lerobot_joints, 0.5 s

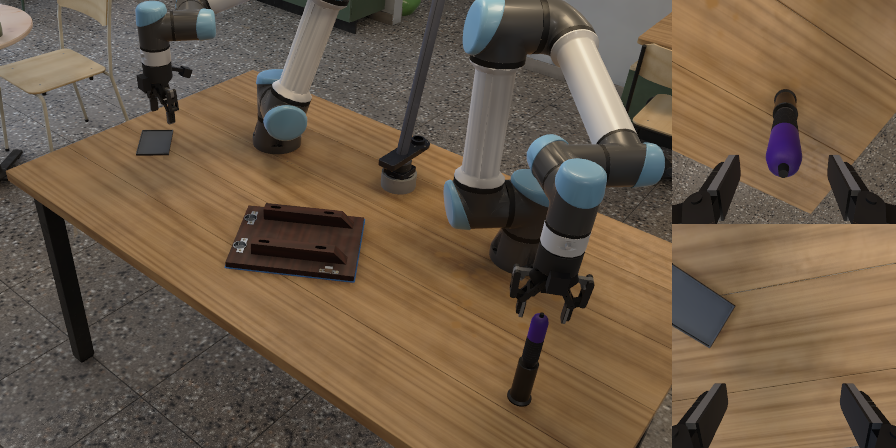R joints -38 -19 129 110 90 -28, 401 -520 951, -1 0 -100, 17 99 0, 85. L joints -45 -4 111 107 89 -15, 470 639 996, 1 -1 -100, -50 87 -1, 69. Camera 1465 943 1866, -63 -50 -59, -64 77 4
{"right_j1.pos": -38.1, "right_j2.pos": -18.9, "right_j3.pos": 128.8, "right_j4.pos": 109.7, "right_j5.pos": 90.2, "right_j6.pos": -28.2, "right_grip.pos": 100, "left_j1.pos": -45.4, "left_j2.pos": -4.2, "left_j3.pos": 110.6, "left_j4.pos": 106.7, "left_j5.pos": 89.1, "left_j6.pos": -15.3, "left_grip.pos": 81}

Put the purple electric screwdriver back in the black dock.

{"right_j1.pos": -38.2, "right_j2.pos": -18.9, "right_j3.pos": 128.9, "right_j4.pos": 109.7, "right_j5.pos": 90.2, "right_j6.pos": -28.3, "right_grip.pos": 100, "left_j1.pos": -45.4, "left_j2.pos": -6.1, "left_j3.pos": 102.8, "left_j4.pos": 96.7, "left_j5.pos": 89.0, "left_j6.pos": -15.3, "left_grip.pos": 81}
